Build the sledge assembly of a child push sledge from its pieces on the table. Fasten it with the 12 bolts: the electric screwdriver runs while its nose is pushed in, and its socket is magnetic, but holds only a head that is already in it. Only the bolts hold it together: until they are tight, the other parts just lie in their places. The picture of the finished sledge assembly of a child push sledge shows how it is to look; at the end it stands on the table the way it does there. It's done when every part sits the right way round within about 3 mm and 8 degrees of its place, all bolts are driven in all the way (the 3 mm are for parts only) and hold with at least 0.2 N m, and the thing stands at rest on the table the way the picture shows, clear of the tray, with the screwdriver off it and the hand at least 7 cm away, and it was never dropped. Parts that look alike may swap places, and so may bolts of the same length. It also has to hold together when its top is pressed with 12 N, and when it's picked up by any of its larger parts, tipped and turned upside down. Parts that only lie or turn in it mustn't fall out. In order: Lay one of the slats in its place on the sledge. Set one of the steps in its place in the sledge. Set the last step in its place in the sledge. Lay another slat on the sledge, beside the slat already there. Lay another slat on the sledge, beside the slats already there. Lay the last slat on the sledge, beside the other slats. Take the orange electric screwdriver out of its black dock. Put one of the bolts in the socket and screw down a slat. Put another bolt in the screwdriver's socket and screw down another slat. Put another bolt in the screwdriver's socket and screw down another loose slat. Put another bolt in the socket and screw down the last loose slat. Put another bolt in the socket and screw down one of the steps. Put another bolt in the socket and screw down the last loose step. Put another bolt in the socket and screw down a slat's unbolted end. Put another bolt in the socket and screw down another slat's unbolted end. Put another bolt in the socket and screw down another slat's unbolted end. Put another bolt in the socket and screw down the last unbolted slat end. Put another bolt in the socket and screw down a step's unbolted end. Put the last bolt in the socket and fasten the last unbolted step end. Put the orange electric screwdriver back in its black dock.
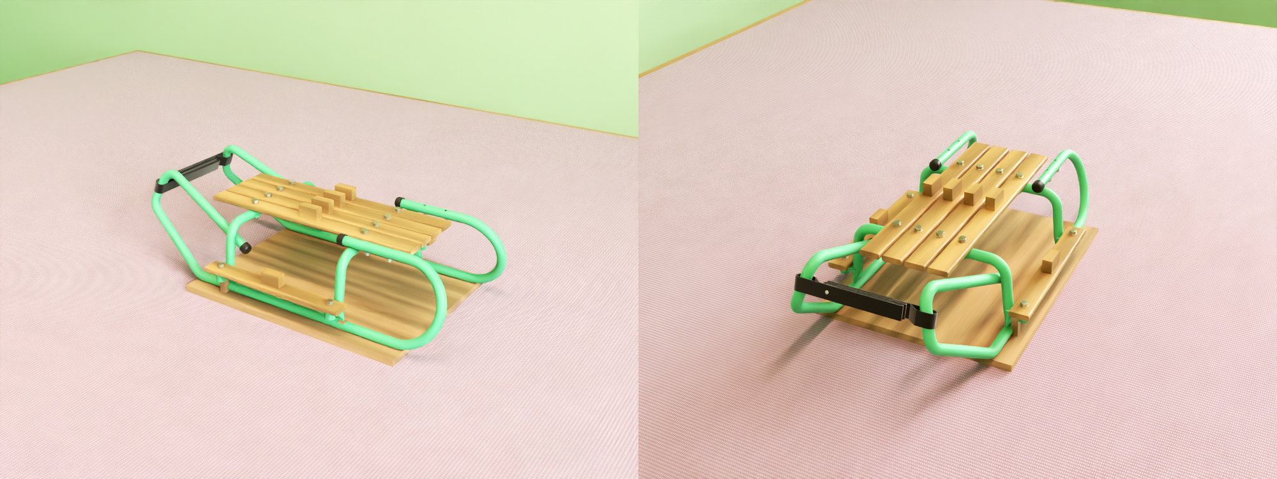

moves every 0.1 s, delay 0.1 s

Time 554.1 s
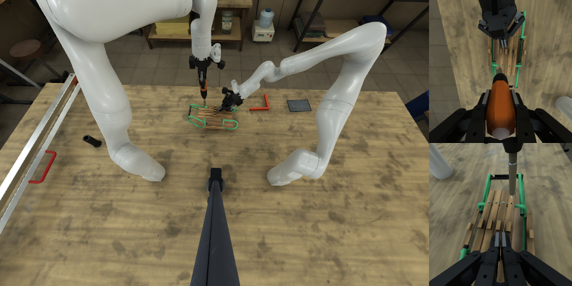C566 R508680388431570485490512599002e620576372 L486634391495600500498500400033e441535334

L502504499
L502505499
L502505499
L502504499
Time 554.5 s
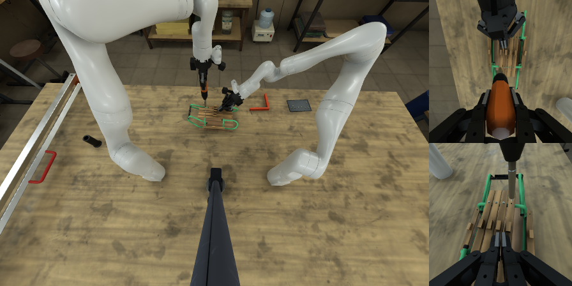C566 R508680388431570485490512599002e620576372 L487637391495600500498500400033e441535334

L501502499
hold
L500499501
L500500501
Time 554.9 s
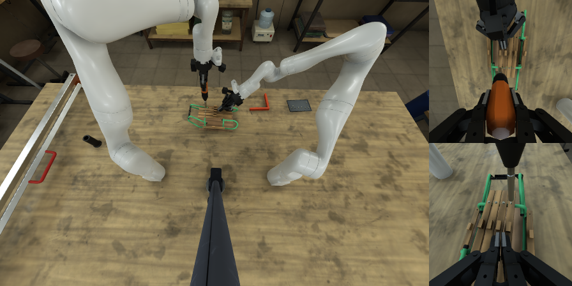C566 R508680388431570485490512599002e620576372 L487638391495600500498500400033e441535334

L499500500
L499500499
hold
L500499501
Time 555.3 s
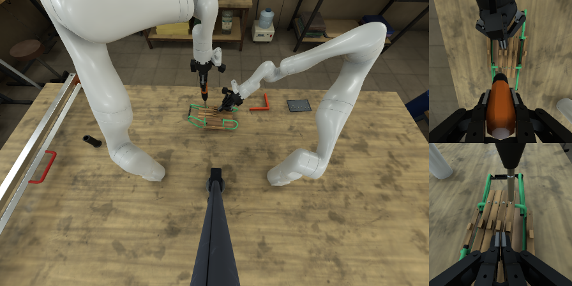C566 R508680388431570485490512599002e620576372 L487638391495600500498500400033e441535334

hold
L500500500
L501500500
L501500500
hold
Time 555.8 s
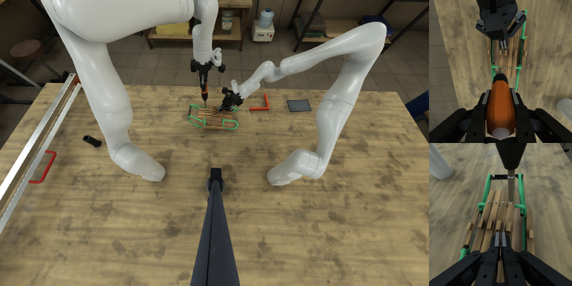C566 R508680388431570485490512599002e620576372 L487638391495600500498500400033e442535335

hold
L500499500
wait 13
L500499500
L500500500
L500501500
